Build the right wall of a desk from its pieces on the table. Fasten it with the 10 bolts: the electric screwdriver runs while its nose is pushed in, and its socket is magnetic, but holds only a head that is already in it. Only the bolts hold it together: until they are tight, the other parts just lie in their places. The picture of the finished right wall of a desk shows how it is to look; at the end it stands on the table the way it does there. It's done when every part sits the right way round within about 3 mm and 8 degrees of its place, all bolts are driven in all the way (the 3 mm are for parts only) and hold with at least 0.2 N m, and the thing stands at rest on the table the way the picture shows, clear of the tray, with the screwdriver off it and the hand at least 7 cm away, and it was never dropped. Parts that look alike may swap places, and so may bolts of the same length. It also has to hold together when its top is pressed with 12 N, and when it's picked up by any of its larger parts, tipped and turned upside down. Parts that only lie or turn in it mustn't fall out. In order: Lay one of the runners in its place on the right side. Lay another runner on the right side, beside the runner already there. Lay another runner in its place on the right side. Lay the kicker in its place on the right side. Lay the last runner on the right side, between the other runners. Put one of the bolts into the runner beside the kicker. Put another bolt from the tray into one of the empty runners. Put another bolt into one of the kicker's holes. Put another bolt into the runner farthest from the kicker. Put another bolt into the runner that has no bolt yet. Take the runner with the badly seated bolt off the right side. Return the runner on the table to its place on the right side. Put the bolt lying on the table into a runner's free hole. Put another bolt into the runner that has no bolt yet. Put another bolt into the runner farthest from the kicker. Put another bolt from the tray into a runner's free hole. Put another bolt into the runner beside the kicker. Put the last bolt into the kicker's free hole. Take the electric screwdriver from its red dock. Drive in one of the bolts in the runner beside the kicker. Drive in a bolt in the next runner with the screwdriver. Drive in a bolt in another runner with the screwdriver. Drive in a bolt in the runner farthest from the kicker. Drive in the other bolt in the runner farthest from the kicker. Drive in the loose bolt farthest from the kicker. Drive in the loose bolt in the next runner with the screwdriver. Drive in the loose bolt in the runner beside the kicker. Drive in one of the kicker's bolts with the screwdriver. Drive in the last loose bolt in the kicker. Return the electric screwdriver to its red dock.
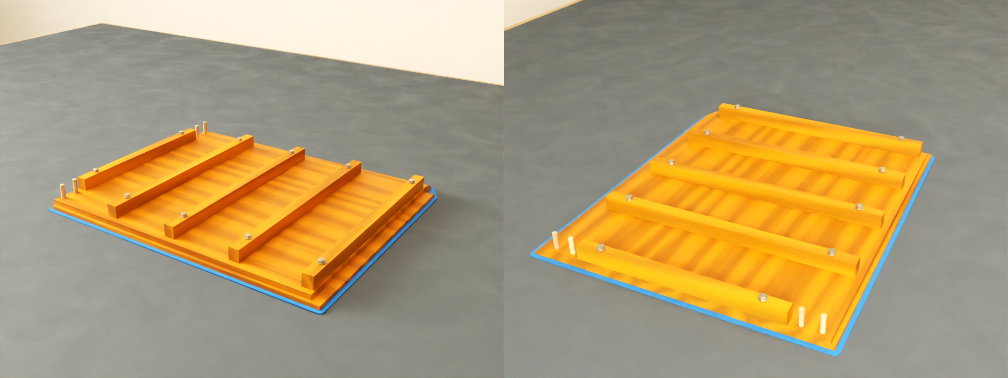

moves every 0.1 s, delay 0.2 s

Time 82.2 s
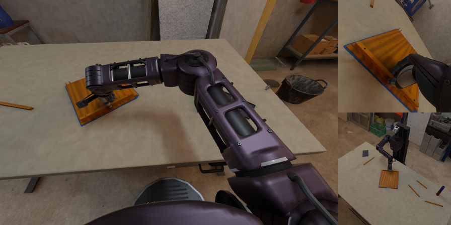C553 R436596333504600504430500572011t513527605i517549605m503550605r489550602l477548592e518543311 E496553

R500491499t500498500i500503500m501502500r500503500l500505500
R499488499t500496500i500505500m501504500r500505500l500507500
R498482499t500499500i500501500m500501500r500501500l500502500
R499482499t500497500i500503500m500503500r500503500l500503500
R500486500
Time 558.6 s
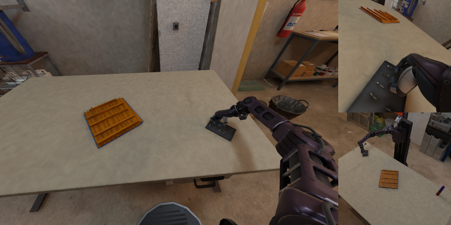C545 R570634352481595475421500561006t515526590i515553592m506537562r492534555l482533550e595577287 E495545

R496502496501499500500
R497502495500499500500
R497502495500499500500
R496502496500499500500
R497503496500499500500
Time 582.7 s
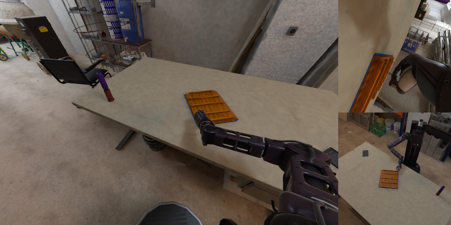C545 R552623361562541567426501568000t515534589i516545591m505537556r491535550l482534545e597585281 E495545

hold
hold
hold
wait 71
R499501499
R499505499
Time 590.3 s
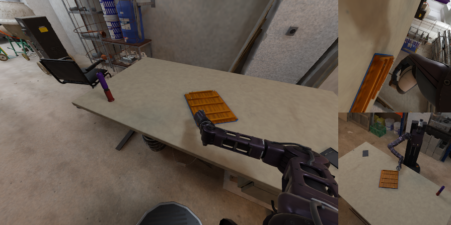C545 R552623361562541567426501568000t515534589i516545591m505537556r491535550l482534545e597587280 E495545

R499509500
R500509500
R500508499
R499505499
hold
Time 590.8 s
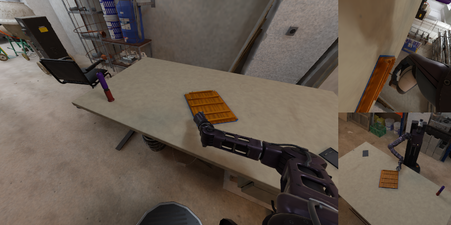C545 R553627361562540567426501568000t515534589i516545591m505537556r491535550l482534545e596589279 E495545

R499501500
hold
hold
hold
Re500511492
hold
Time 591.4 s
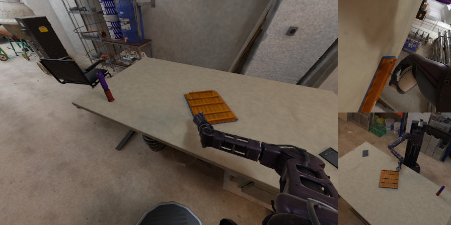C545 R553628361562541567426501568000t515534589i516545591m505537556r491535550l482534545e595589279 E495545

hold
R499499499500500500500
hold
hold
hold
hold
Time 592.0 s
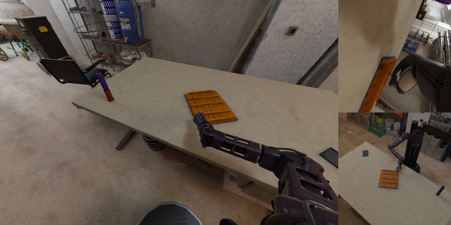C545 R552628361562541567426501568000t515534589i516545591m505537556r491535550l482534545e595592278 E495545

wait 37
R500501500
hold
hold
R499500500
R499501500
Rt500501500i500499500
R499501499t500499500i500501500
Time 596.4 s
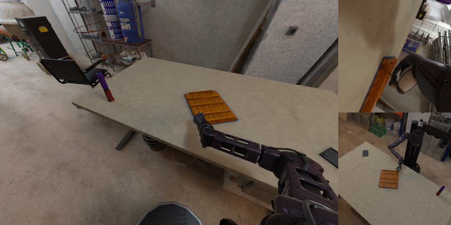C545 R553629361562541567426501568000t515534589i516545591m505537556r491535550l482534545e595592278 E495545

Rt500497500i500503500
Rt500495500i499505500
Rt500494500i499506500m500500503r500499502l500499502
Rt499495501m500500504r500499504l500499503
Ri500503501m500500505l500499503
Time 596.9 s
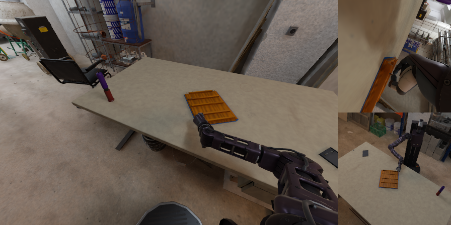C545 R553629361562541567426501568000t515530589i515549591m505537557r491535550l482534546e595592278 E495545

Rr500500503l500499503
Rm500500502
Rm500500501
Rm500500501r500500501
hold
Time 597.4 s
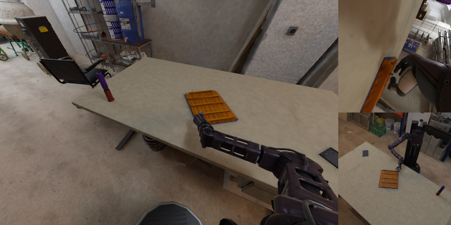C545 R553629361562541567426501568005t514527590i515552592m505537562r491534555l482533550e595592278 E495545

hold
Re494525483
hold
hold
hold
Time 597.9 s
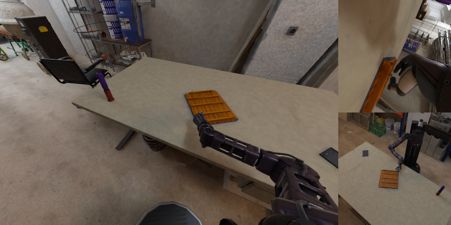C545 R553629361562541567426501568005t514527590i515552592m505537562r491534555l482533550e593598274 E495545

hold
hold
hold
hold
hold
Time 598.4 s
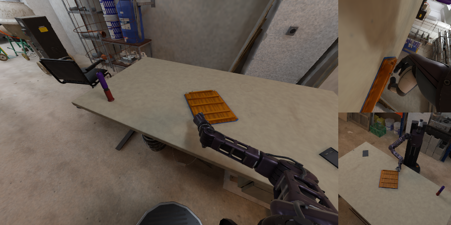C545 R553629361562541567426501568005t514527590i515552592m505537562r491534555l482533550e593598273 E495545

hold
hold
hold
hold
hold
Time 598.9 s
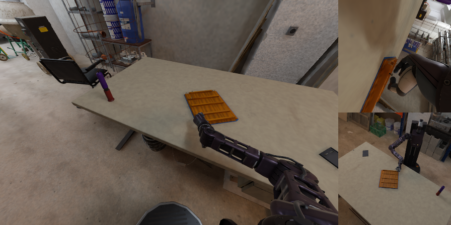C545 R553629361562541567426501568005t514527590i515552592m505537562r491534555l482533550e593598273 E495545

hold
hold
hold
hold
hold
